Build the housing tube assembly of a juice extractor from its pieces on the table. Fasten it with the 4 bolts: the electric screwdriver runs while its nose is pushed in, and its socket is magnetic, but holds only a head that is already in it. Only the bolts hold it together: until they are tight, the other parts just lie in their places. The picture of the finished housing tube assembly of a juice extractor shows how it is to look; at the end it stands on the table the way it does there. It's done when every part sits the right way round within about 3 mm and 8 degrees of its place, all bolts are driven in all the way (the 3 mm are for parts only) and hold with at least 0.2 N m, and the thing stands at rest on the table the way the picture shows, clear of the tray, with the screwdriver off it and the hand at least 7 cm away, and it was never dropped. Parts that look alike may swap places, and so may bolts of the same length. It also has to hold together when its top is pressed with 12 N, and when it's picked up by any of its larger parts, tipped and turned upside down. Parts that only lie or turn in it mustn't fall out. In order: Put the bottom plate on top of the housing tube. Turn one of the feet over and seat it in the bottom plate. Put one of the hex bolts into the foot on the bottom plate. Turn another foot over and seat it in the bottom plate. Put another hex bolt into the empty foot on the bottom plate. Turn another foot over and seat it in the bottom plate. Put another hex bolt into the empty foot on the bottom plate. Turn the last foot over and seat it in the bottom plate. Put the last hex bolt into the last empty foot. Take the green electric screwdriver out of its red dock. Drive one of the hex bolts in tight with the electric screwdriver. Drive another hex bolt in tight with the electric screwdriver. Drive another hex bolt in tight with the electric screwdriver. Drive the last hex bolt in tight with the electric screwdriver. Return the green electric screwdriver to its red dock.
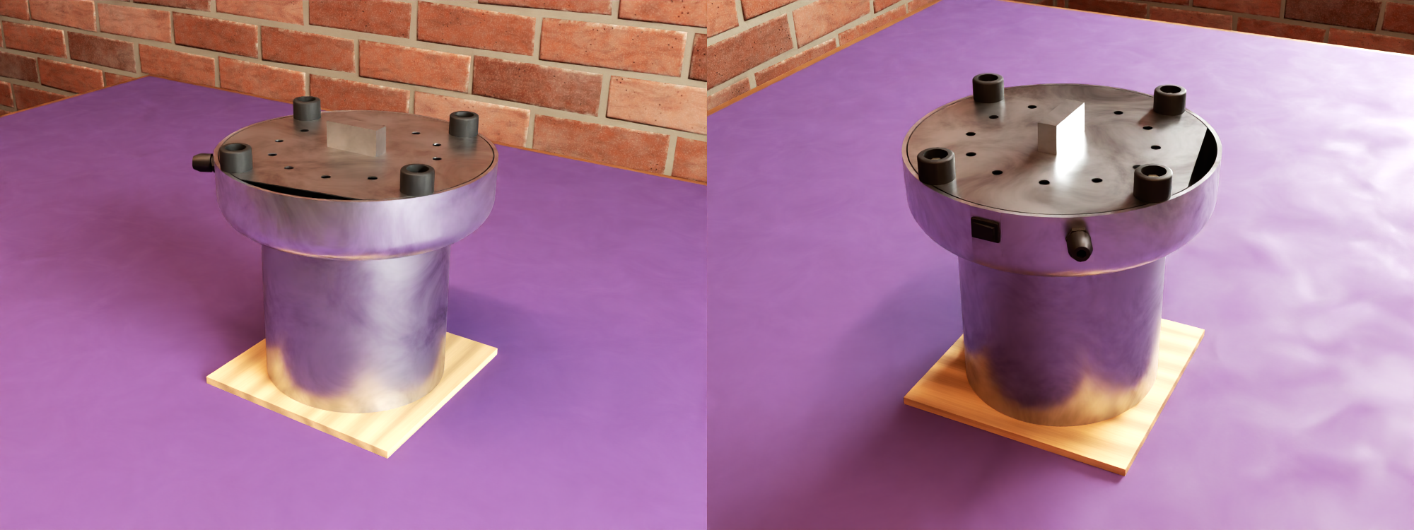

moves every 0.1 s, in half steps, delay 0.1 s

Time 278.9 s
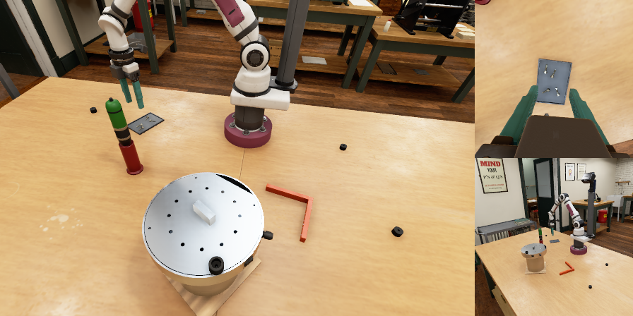C543 R419618435504600504422501562050

hold
hold
hold
hold
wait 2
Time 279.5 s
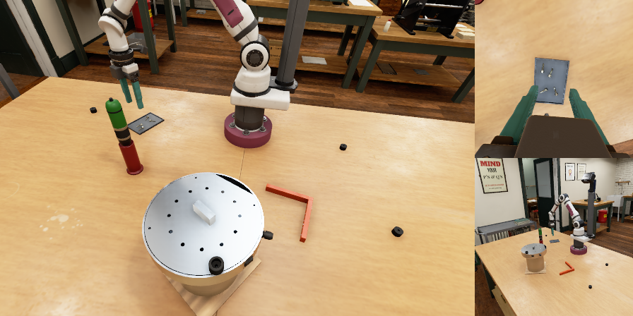C543 R419619436504600504422501563050

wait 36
R500502500500504500500
R500502500500510500503
R502504501500520500500
R502504501500526500497
R502506501500532500500
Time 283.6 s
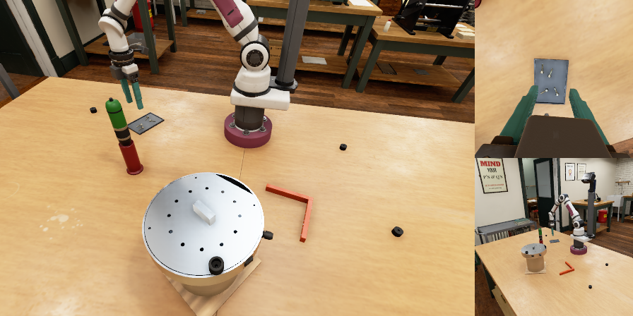C543 R419619436505600504427501568052

R504506501500536500492
R503506503500538500500
R501506503500540500500
R502506501500540500500
